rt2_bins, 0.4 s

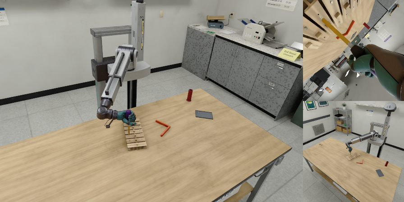R 669 -232 945, 90 43 -10, -44 88 -19, 0, tips 36 65 102, 19 31 73, 5 29 74, -8 26 68, -20 28 66. Base. Camera 1591 -749 1815, -69 47 -55, 53 85 6

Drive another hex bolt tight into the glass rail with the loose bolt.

0 126 128 125 128 128 128 255 128 128 128 128 128 128 128 128 128 128 128 128 128 128 128 128 128 128
